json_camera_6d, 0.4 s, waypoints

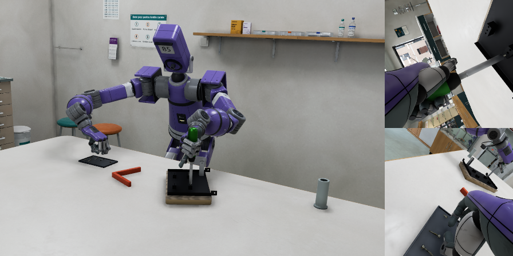R -415 123 1720, 1 98 20, 92 7 -39, 4, tips 18 33 107, 18 61 108, 6 44 74, -10 40 66. L 27 101 1309, 49 52 -71, 86 -17 47, 0, tips 65 -95 79, 21 -30 72, 5 -28 60, -11 -25 55. Base. Camera 1324, 4 -97 -23
{"right": {"position": [-0.415, 0.123, 1.720], "rotation": [0.399, -0.192, 0.897, 0.917, 0.071, -0.393], "gripper": 0.004, "thumb": [0.018, 0.033, 0.107], "index": [0.018, 0.061, 0.108], "middle": [0.006, 0.044, 0.074], "ring": [-0.010, 0.040, 0.066]}, "left": {"position": [0.027, 0.101, 1.309], "rotation": [-0.126, 0.840, 0.528, 0.865, -0.167, 0.474], "gripper": 0.000, "thumb": [0.065, -0.095, 0.079], "index": [0.021, -0.030, 0.072], "middle": [0.005, -0.028, 0.060], "ring": [-0.011, -0.025, 0.055]}, "base": [0.000, 0.000, 0.000]}

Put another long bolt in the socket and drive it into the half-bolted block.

{"right": {"position": [-0.415, 0.123, 1.720], "rotation": [0.399, -0.192, 0.897, 0.917, 0.071, -0.393], "gripper": 0.004, "thumb": [0.018, 0.034, 0.107], "index": [0.018, 0.061, 0.108], "middle": [0.006, 0.044, 0.074], "ring": [-0.010, 0.040, 0.066]}, "left": {"position": [0.028, 0.110, 1.311], "rotation": [-0.128, 0.838, 0.531, 0.865, -0.168, 0.473], "gripper": 0.000, "thumb": [0.065, -0.095, 0.080], "index": [0.022, -0.031, 0.066], "middle": [0.005, -0.032, 0.059], "ring": [-0.011, -0.029, 0.051]}, "base": [0.000, 0.000, 0.000]}
